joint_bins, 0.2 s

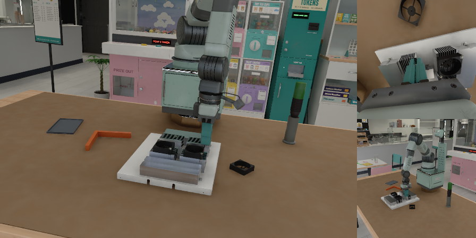R joints -28 47 -12 121 35 16 79, 377 94 76, -1 0 -100, 100 -5 -1, 6. Camera 1210 152 428, -93 -17 -33, -20 98 7

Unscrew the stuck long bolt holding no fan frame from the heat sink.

131 127 132 130 126 124 122 0
